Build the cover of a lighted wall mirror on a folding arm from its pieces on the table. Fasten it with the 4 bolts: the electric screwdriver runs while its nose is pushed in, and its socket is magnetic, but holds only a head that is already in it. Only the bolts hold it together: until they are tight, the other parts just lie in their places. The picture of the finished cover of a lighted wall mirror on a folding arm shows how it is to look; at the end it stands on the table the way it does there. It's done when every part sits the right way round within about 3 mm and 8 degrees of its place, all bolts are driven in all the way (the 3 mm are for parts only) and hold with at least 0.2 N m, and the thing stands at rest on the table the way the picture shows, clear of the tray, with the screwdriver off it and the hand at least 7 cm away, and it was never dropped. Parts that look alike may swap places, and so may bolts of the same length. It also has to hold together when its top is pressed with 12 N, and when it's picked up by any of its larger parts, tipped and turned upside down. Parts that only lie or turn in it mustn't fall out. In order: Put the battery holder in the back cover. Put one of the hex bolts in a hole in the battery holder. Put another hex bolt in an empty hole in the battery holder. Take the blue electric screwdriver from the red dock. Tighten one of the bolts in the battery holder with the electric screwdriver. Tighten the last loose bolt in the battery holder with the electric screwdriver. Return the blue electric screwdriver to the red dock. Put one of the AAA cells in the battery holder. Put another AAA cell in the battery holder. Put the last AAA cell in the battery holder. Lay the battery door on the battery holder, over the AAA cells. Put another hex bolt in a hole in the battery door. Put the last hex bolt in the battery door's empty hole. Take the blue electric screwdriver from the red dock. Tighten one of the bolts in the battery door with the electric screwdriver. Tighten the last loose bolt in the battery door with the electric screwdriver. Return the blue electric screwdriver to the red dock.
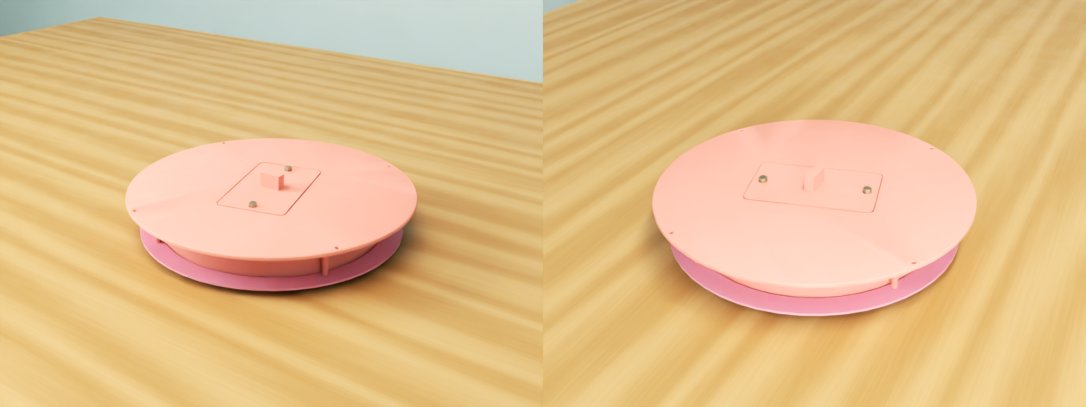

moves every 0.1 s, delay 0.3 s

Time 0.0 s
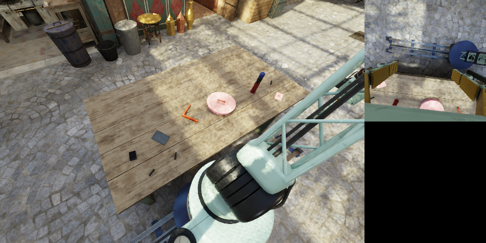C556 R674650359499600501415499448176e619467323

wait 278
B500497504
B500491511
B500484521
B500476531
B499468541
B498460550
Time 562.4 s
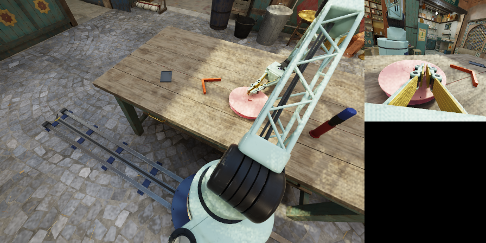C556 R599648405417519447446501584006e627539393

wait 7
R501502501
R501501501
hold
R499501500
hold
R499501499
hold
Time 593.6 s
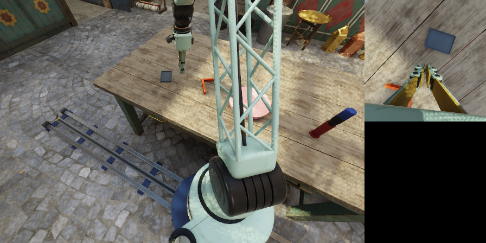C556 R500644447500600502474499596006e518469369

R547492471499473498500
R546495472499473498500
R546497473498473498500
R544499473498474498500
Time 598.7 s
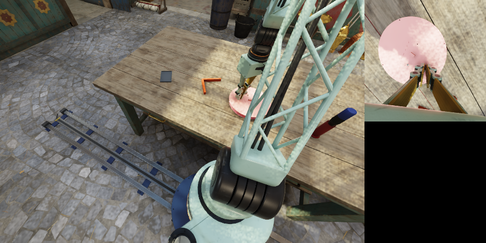C556 R580650397500600501407500464006e565458351

hold
R500500500500500500506
hold
hold
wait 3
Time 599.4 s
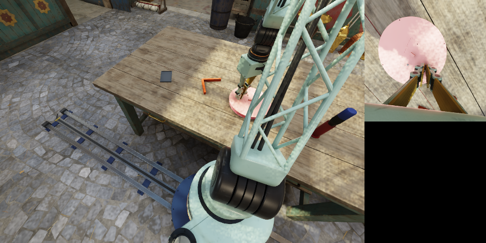C556 R580650397500600501407500464013e565458351

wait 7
R500499500
R499498500500500500505
R499496500500501500500
R500494499500503500508
R500493498500506500500
R500494497500509500506
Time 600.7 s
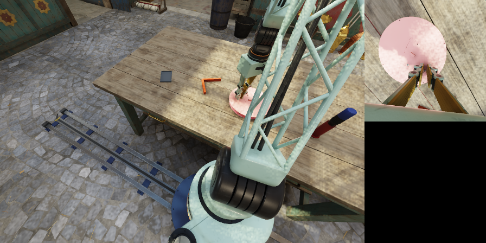C556 R580650397500600501407500464014e564458350

R500496498500511500500
R500497498500512501500
R500499498499511501500
R500500498499508500500
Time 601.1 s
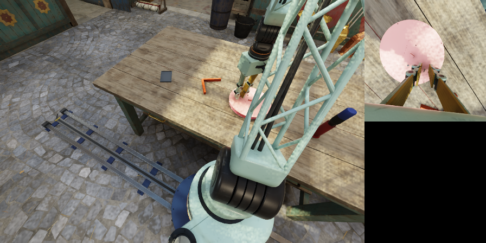C556 R580647396500600501404500474026e563456348

R500501500500504500500
R500500500500502500505
R500500500
hold
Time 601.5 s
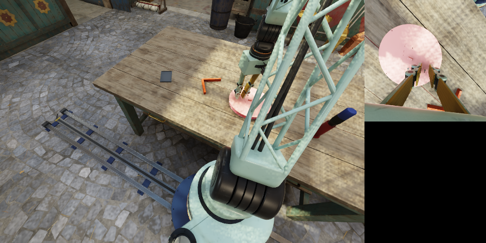C556 R580647396499600501401500487026e564456347

R500500500500499500497
R500500500
hold
hold
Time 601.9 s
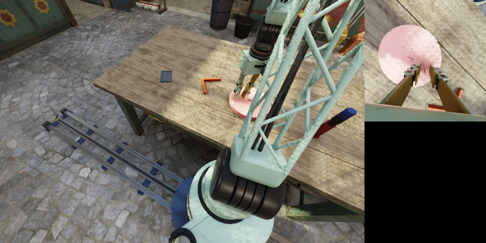C556 R580647396499600500401499488031e564456347

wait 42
R500500500500501500503
R500500500500501500503
R500501500500501500492
R500501500500501500500
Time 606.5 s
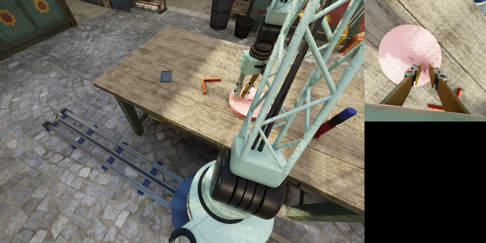C556 R580647396499600500401499488029e564456347

R500502500500502500485
R500501499500502500500
R500502500500502500496
R499502500500502500500
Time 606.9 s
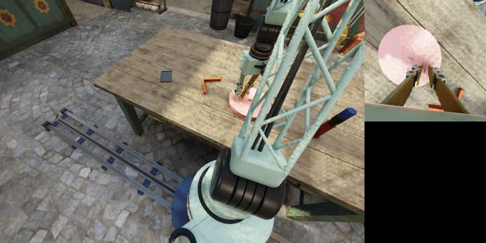C556 R580647396499600500401499489016e564456348

R499504500500502500500
R499505500
R500506500
hold
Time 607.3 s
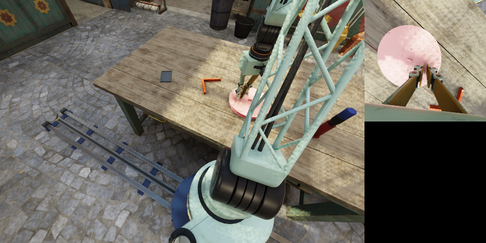C556 R580648396499600500400499492011e564457349

R500502499
hold
R500501500
hold
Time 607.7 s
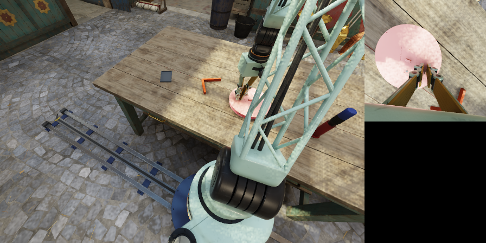C556 R580650396499600500400499493011e564458350

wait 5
R500500500500500500489
hold
hold
hold
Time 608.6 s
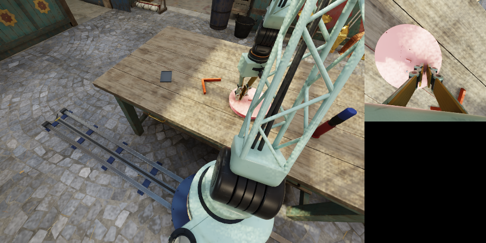C556 R580650396499600500400499493009e565458350

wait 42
R500499500
R500497500
R501494500499501500500
R502491499496503500500
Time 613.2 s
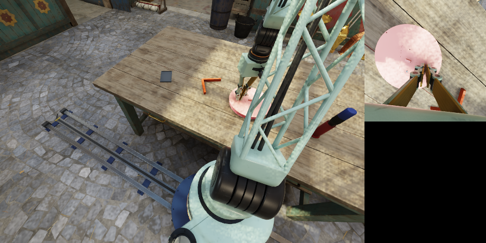C556 R580650396499600500400499493006e565458350

R504490498492506500500
R506490497488509500500
R508492496483512500500
R511494495479515501500
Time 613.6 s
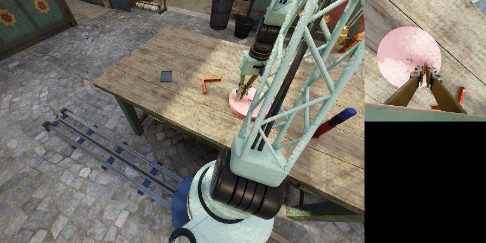C556 R581647395499600496400499497006e564457349

R512497494476517503500
R512498493476518505500
R511499493476518507500
R512499492476518508500
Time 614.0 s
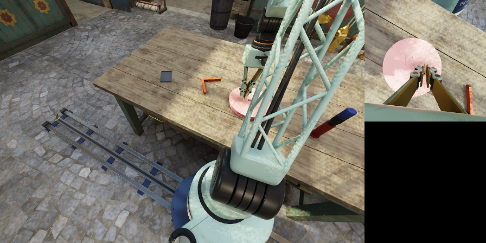C556 R585643393494595471402500518006e568464358

R512500492476518510500
R512501492477518512500
R512502493478518513500
R512502493479519515500
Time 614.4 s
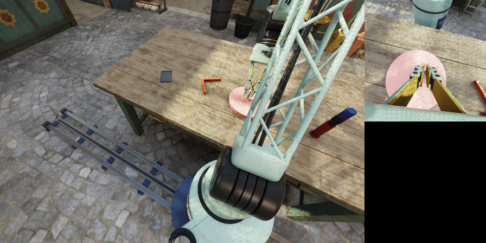C556 R589642390475580446410500543006e583479373

R512502493480519516500
R512503493481519518500
R511505494482518518500
R510507494485517517500
